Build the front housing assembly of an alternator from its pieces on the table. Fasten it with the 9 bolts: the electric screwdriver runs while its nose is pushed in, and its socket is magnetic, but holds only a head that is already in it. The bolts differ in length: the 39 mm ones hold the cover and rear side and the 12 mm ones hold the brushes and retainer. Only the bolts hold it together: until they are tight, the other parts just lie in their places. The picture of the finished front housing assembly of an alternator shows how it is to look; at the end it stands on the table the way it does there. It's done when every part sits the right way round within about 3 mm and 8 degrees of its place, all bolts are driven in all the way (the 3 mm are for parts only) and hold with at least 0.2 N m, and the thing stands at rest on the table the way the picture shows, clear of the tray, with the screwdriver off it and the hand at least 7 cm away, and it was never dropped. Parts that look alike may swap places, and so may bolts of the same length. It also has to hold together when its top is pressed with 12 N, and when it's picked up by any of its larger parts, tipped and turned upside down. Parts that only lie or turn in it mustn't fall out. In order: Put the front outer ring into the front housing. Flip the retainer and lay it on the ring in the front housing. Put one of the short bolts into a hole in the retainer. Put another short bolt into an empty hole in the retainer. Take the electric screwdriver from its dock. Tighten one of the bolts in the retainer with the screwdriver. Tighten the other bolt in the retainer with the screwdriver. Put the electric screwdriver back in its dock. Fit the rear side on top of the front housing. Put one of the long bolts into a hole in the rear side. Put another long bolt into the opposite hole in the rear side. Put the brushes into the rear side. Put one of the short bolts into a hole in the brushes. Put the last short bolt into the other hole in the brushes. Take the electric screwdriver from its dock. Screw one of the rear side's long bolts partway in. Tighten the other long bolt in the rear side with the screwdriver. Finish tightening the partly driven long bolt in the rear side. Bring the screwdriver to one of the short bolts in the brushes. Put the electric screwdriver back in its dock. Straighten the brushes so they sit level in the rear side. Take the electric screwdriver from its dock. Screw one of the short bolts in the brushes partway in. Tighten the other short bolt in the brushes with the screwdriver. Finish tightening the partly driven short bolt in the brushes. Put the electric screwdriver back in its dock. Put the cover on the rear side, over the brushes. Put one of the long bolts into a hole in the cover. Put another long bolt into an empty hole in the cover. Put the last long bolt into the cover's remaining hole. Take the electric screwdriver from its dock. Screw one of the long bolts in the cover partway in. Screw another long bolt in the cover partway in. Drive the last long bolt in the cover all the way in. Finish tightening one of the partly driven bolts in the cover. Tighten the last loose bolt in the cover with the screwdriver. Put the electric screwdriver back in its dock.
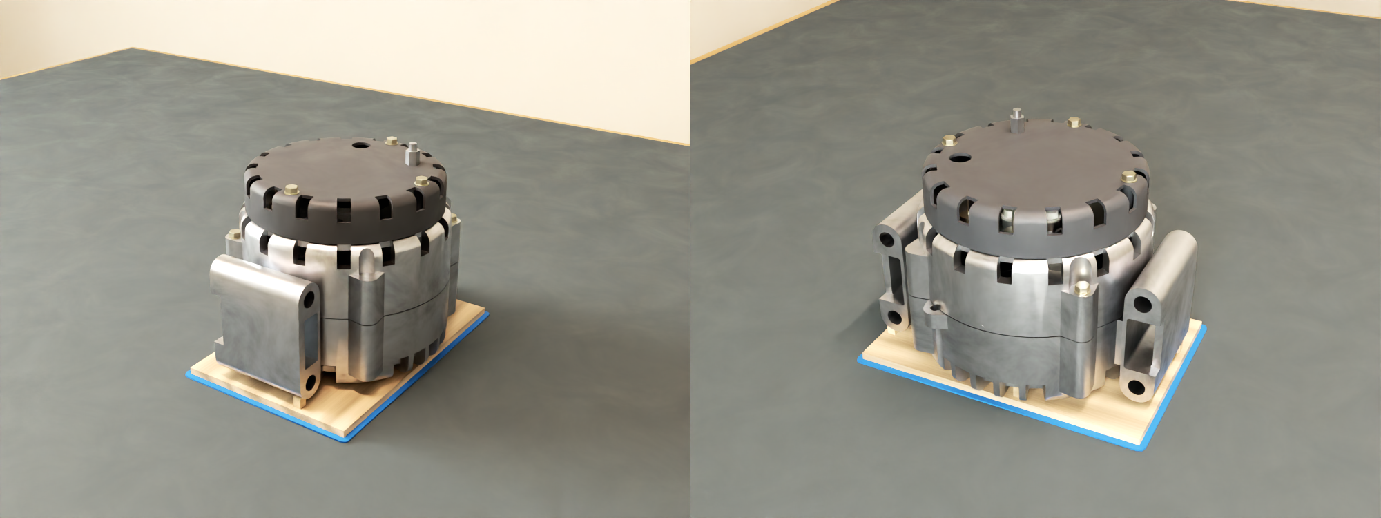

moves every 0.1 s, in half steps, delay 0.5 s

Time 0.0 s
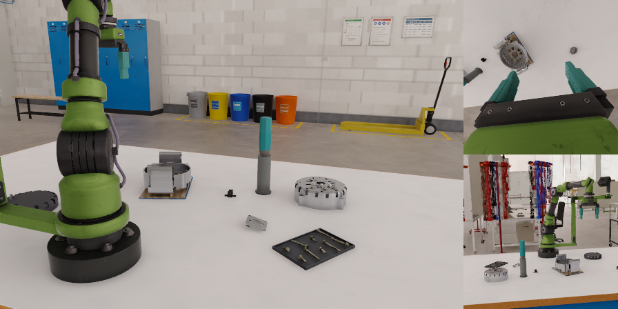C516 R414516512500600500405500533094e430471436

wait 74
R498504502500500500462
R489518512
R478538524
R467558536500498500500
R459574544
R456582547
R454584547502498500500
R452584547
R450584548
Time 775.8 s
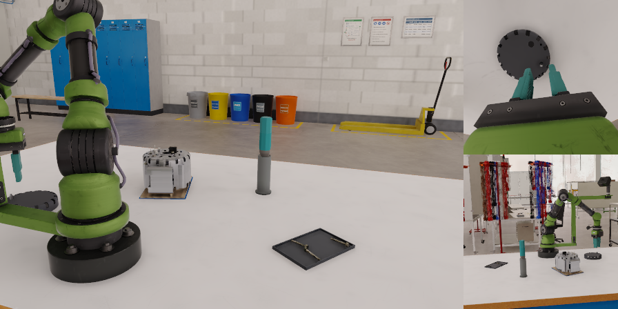C516 R361579464500600501408501461034e423478447

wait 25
R502504500500500500492
R502520502
R502536502500498500500
R502542500
R502538500500498500500
R502528502
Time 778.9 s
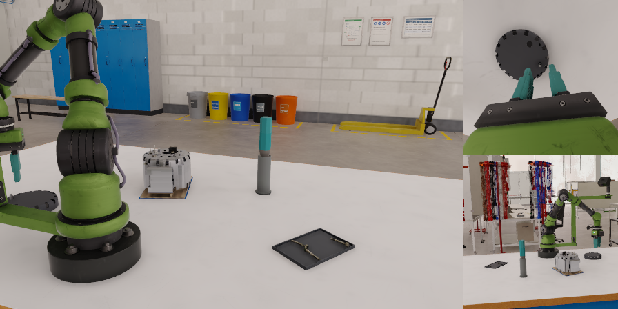C516 R360579464500600500408500461034e423478447

R500516502
R500510502
R500510500
R500510500
R500508500
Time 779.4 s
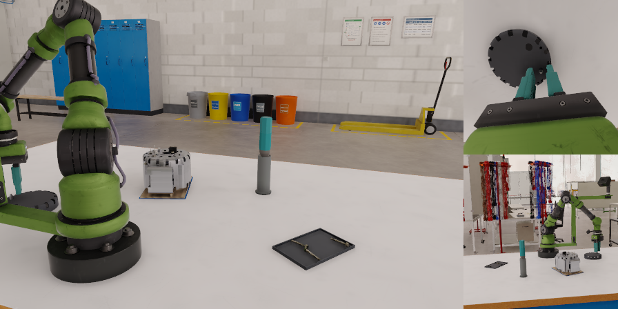C516 R361588465500600500409500460026e420481451

R500504500
hold
hold
hold
hold
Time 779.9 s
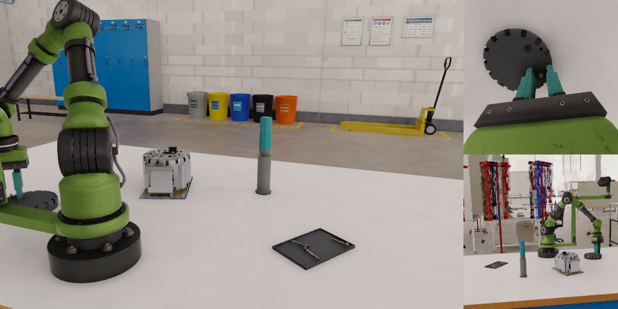C516 R361591465500600500409500459026e419483453

R500502500
R500498500
R500496500500500500474
hold
hold
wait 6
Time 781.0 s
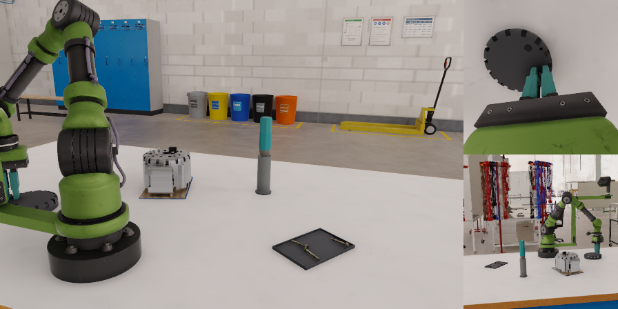C516 R361590465500600500409500459008e419482453

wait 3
R498492500
R498484500
R500478500
R502478500
R500480500
R498482500
hold
R500496500
hold
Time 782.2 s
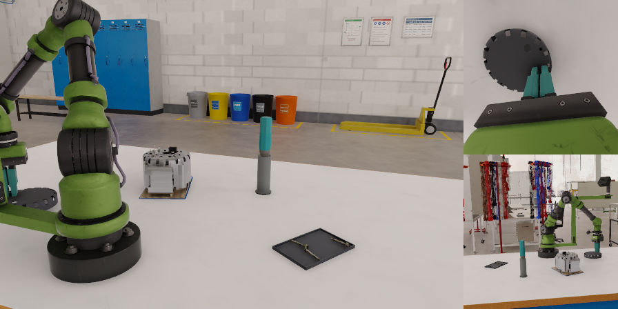C516 R361587465500600500409500459007e420481451

hold
hold
hold
hold
hold
hold
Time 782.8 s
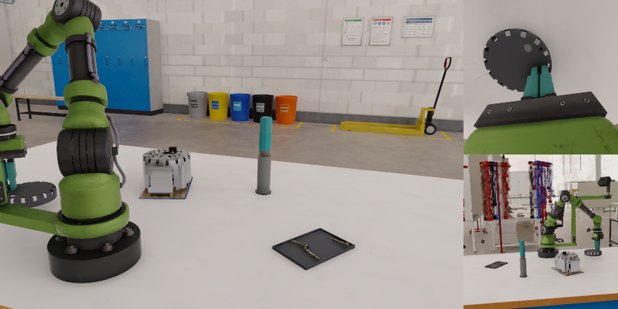C516 R360584465500600500409500459007e421480449

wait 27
R500494500e505500503
R502480500
R506468501500504500500
R515464507500514500500
R524466512500522500500
R530472513500528500500
R536476514500534498500
R541478518500538498500
R541478520500538500500
R540480522500538500500
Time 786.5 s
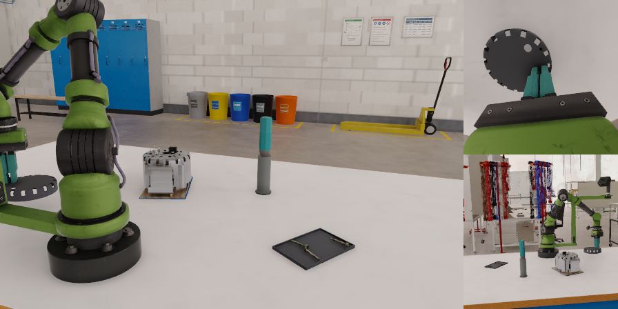C516 R362578466500600500407500464007e424477447

R541480520500538500500
R543480520500538500500
R543480518500538500500
R541480518500536498500
R541482518500536498500
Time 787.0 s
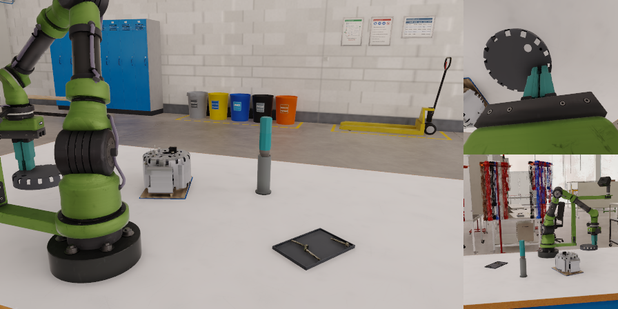C516 R372571470500600501400500495007e430472438

R541482520500538500500
R541482520500538500500
R541482518498538500500
R542484516500538500500
R541486518500538500500
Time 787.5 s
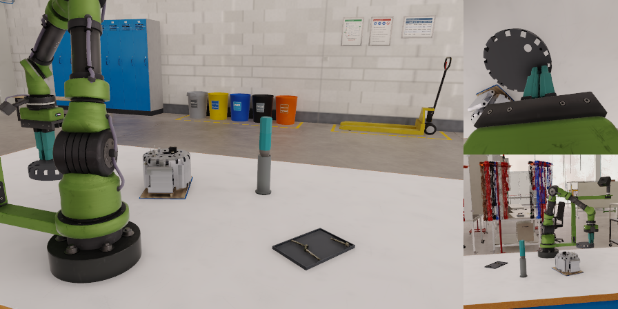C516 R383566475500600501405500530007e433469430

R543486520500538498500
R543486520500538498500
R541488518500538500500
R541490518500536500500
R541490518500536500500
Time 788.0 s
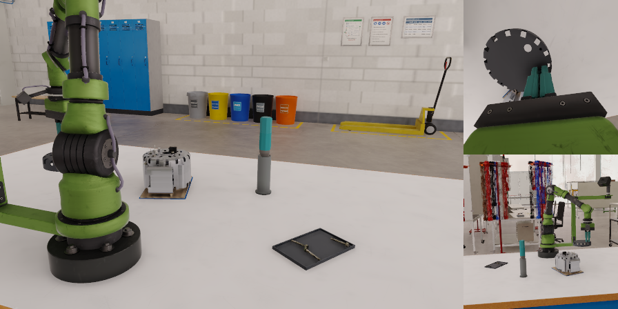C516 R395561480500600501422499562007e435467424

R543488518500538500500
R541490518500538500500
R541490520500538500500
R541492520500538498500
R541492520500538498500
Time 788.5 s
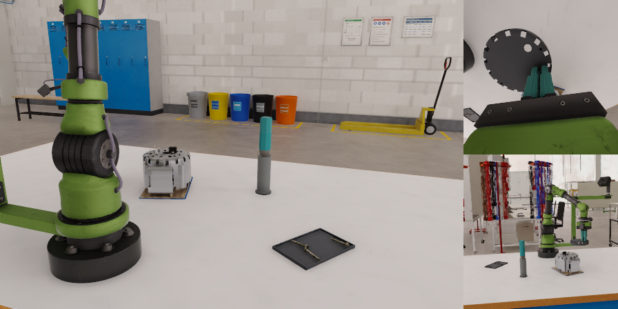C516 R406558485500600501449500586007e436467421

R541492518500538500500
R541492518500538500500
R541494518500536500500
R543496520500536500500
R543498520500538500500
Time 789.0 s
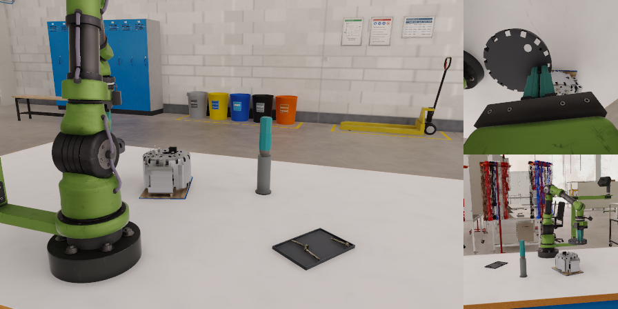C516 R418555490500600501483499598007e437467421

R539500517500536500500
R535500516500532500500
R529500515500528500500
R524500512500522500500
R517500508500516500500
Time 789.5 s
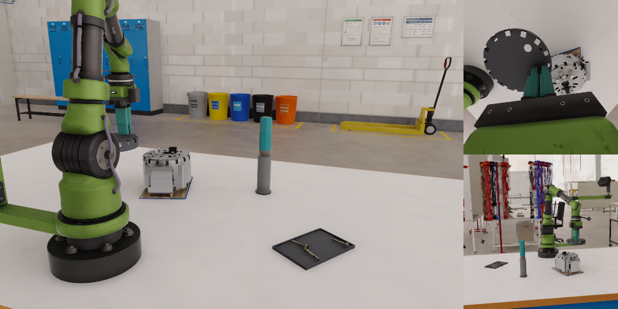C516 R429553495500600501518499598007e439467423

R509500504500510500500
hold
hold
R500500500
hold
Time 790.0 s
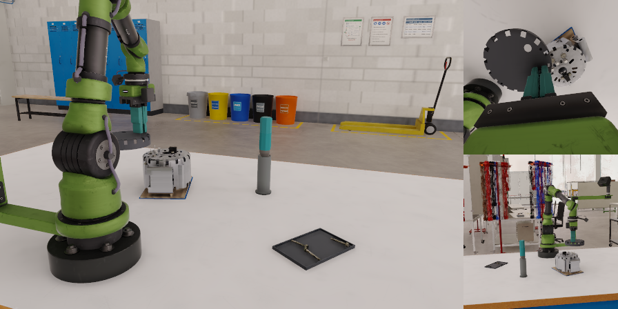C516 R438553500500600500546499589007e441468427

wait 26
R509500506
R524502514
R544504524
R560506534e530514531
R569506540
R571506541
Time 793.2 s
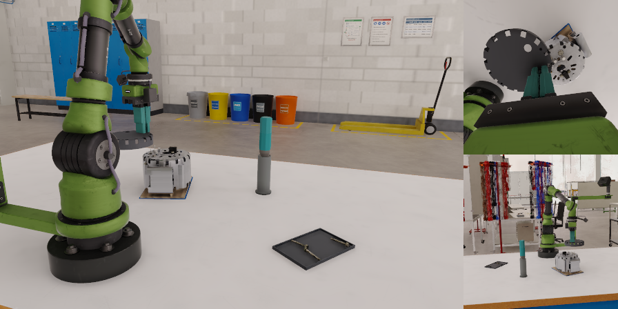C516 R439553500500600500549499587007e442468427

R561510537
R549514530
R529522519
R512530509
R503528503
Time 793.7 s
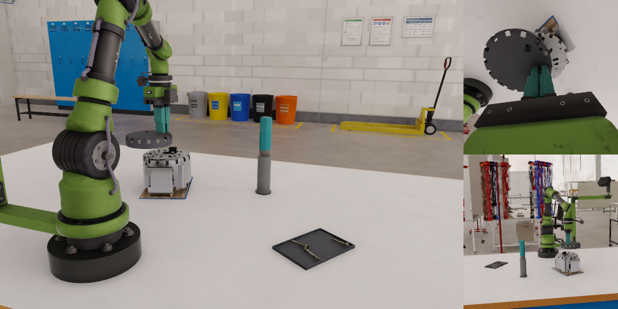C516 R454554509500600500549500587007e447471434

R500518500
R498510500
R500506500
R500504500
R500506500
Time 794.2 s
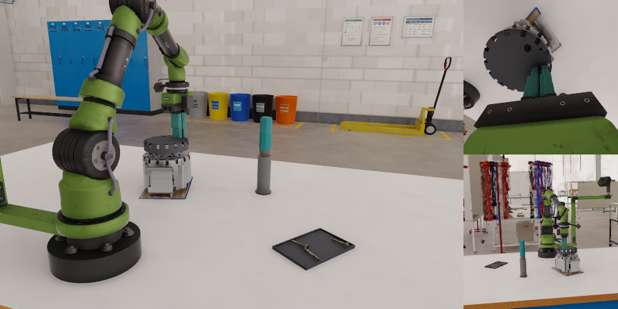C516 R463560514500600500549500587007e453475442

R500506500
R500506500
hold
hold
hold
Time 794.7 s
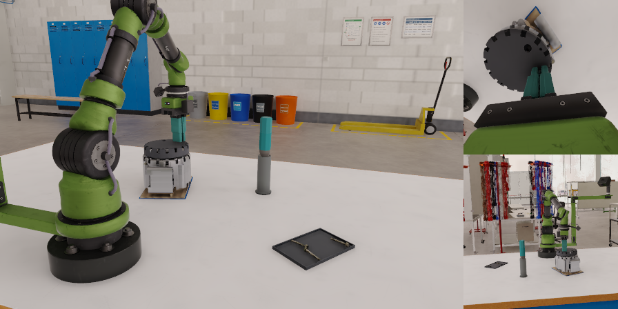C516 R463563514501600500549499587007e453476443

hold
hold
R500500500500500500517
hold
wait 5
R500488498
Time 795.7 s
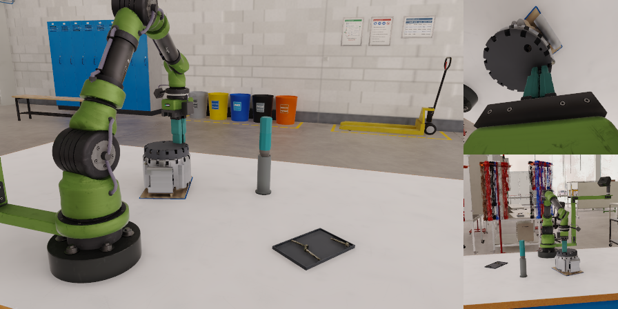C516 R463564514500600500549500587007e453476443

R501472496
R500458498
R500452500500500500508
R500454502
R498460502
R498476500
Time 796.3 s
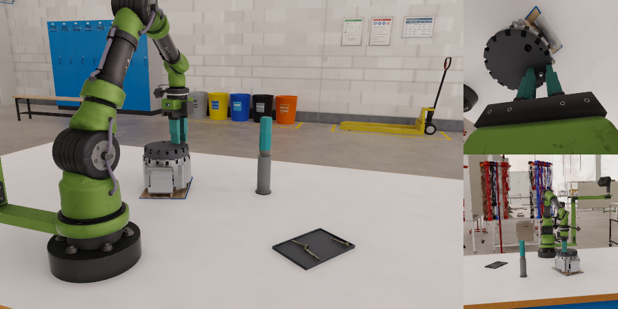C516 R463563514500600500549500587024e453476443

R500490500
hold
hold
hold
hold
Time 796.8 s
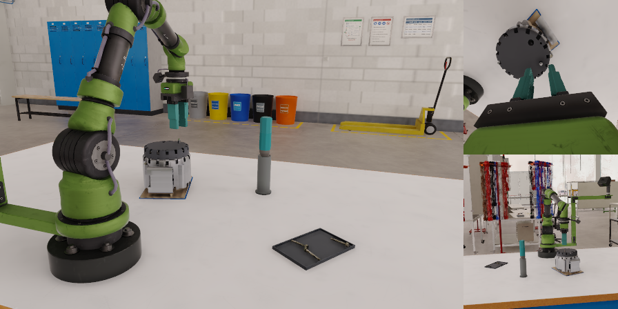C516 R463551514500600500550499587032e451474439

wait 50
R500488500
R500466498
R505440495
R510420490502500502500
R526420475505502505500
R543436454508502508500
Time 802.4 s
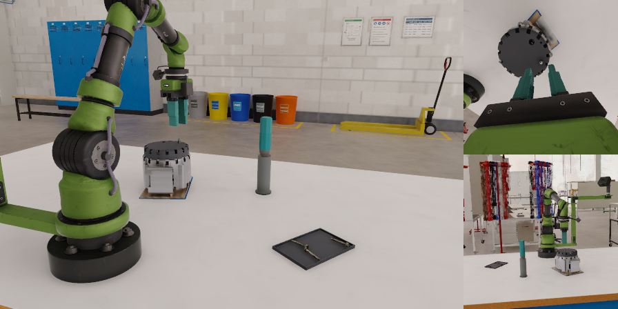C516 R463550514500600500550500587032e451474439

R557456437512504511500
R565474431513504513500
R567488429513504513500
R569496430513506513500
R569500430513506513500
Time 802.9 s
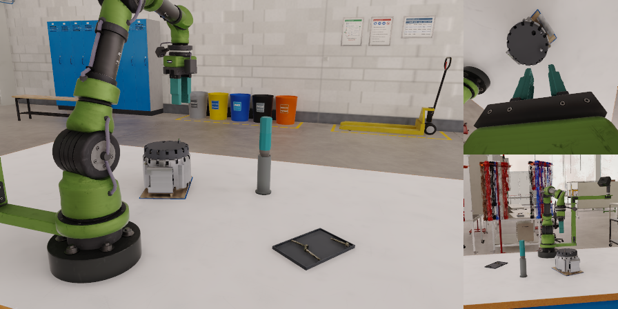C516 R467532510498600503550498586032e450471434

R566502429513506513500
R564502426513506513500
R566498427515506514500
R568496427515506514500
R568498427514506511500
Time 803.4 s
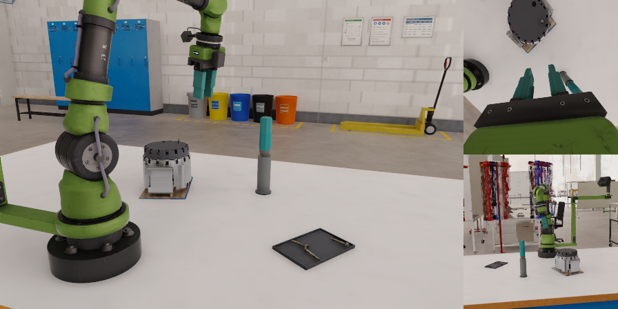C516 R485527491486598516555494584032e447467419

R568498427514506511500
R568498427513506513500
R568498427515506514500
R570498428516506512500
R570498428514506511500e567524505
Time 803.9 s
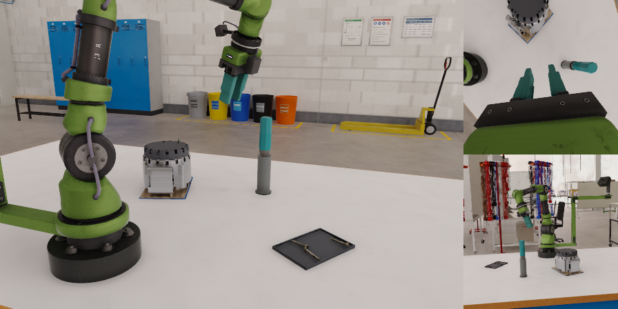C516 R503527471475592531560489579032e449467415

R568500427514508511500e572530510
R567508431514508511500e576538507
R567520431514508511500e582548500
R561538438514506511500e583554496
R551558446514506509500e577558497
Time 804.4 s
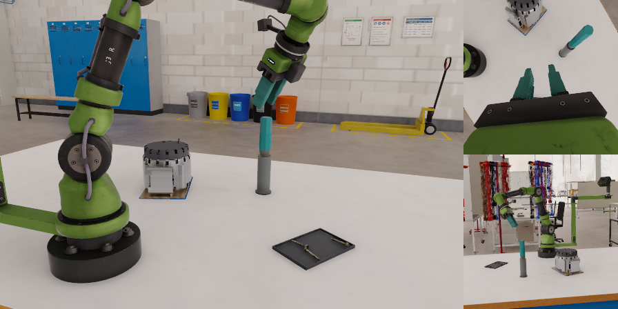C516 R522526451467583546566486573032e462470414

R541574456511506507500
R528586469507504506500e551550501
R516596483
R508602494
R503604497
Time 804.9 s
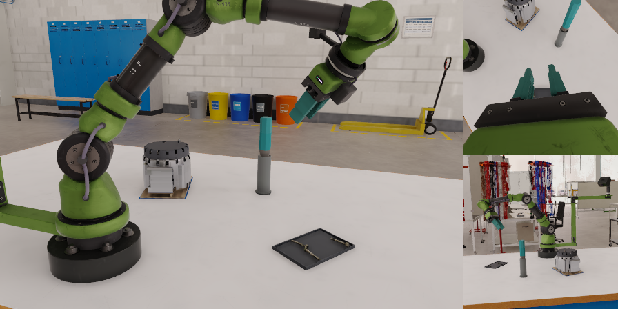C516 R539532432462572558573485567032e483481415

R500604498
R509600496e534558520
R523596491e542574516
R543578483
R563552475e543586467
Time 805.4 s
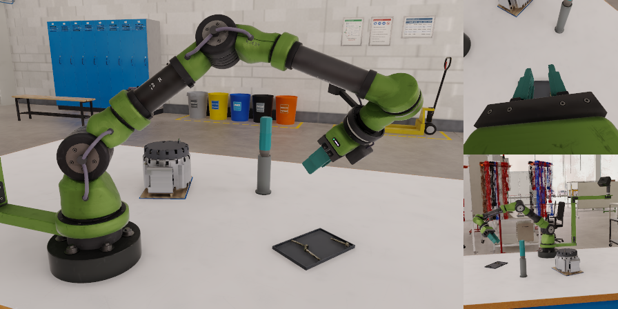C516 R545557427460567562575484564032e497495416

R567530476e536588459
R554520480e526582469
R533512489e516562485
R515504499
R506498501
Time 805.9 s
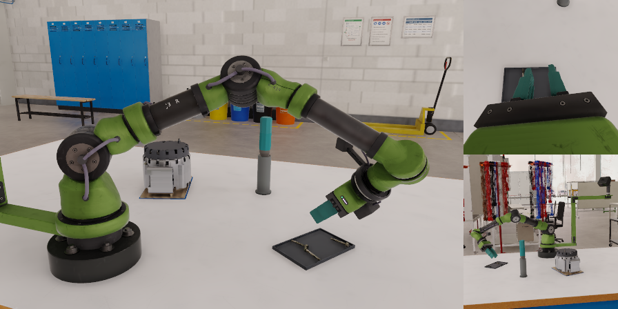C516 R552581424460567562575485565032e507512418

hold
hold
hold
hold
hold
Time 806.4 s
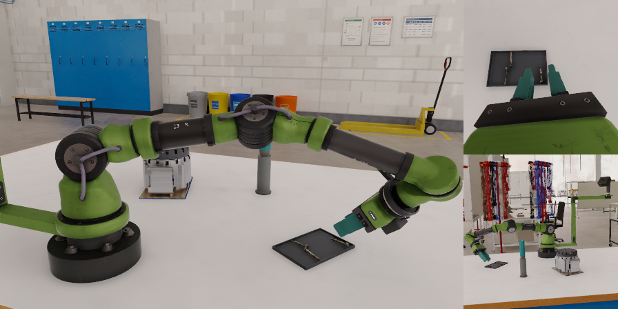C516 R562586420460568562575485564032e513530412

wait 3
R500504500500500500482
R500520500
R498534500
R498534502
R500526502500502500500
R500518502
R500512502
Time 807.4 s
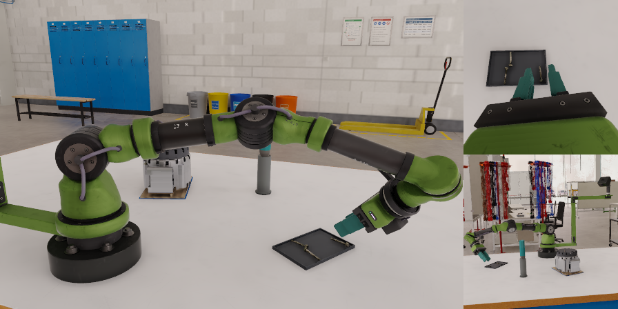C516 R562586420461568562575484564032e513530412

hold
R500502498500500500486
hold
R500502500
hold
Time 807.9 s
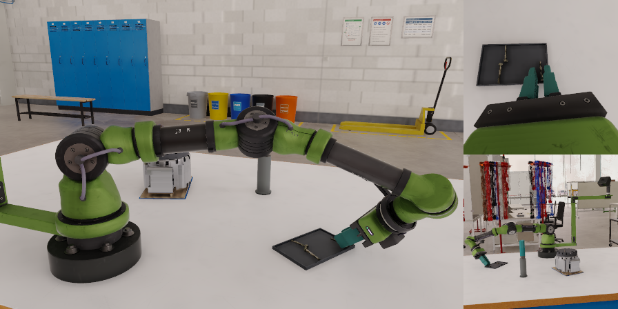C516 R561593421461568563576484564014e514534412

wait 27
R500496500
R500484502
R502476502
R500476500
R500482498
R500490500
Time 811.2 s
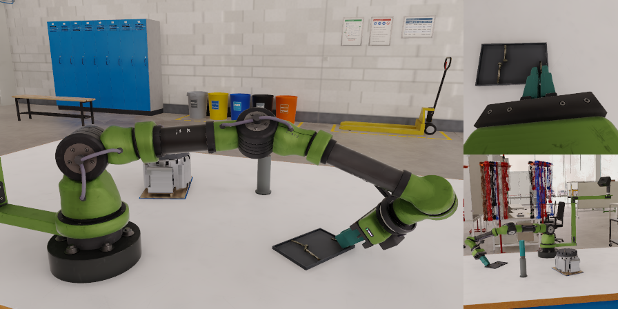C516 R562594420461568563576484564008e514535412

hold
hold
hold
hold
R500500502
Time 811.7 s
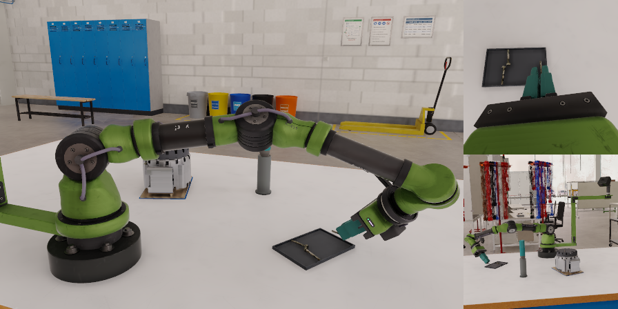C516 R562589421461568563576484564008e513531412

R501496506
R499486512497498497500
R497478520495496495500
R494472527493496494500e486456534
R490466535490498491500e479442538
R488460542488498491500e471432545
R483456549488496489500e464428543
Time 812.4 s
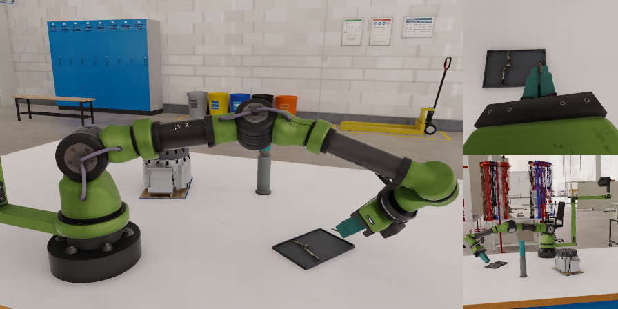C516 R562588421461568562575484564008e513531413

R478452552486496489500e455422543
R473450555484498488500e446418541
R468450558483498486500e437418535
R463450561483498484500e428418529
R457452564483498484500e424422519
